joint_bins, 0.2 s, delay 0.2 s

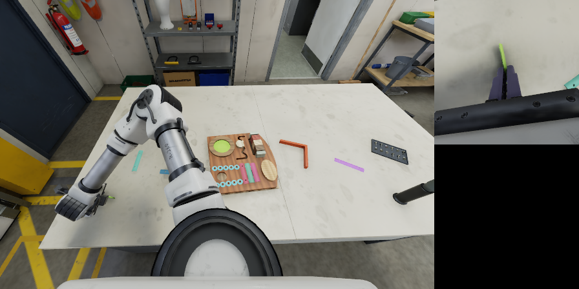R joints -19 99 -121 115 -133 66 70, 486 473 19, 45 36 -82, 89 -22 39, 4. Torso joints 632. Base. Head 0 52. Camera 245 0 656, 62 0 -79, 0 -100 0

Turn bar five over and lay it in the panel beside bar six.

120 128 125 128 124 141 132 21 128 128 128 128 128 128
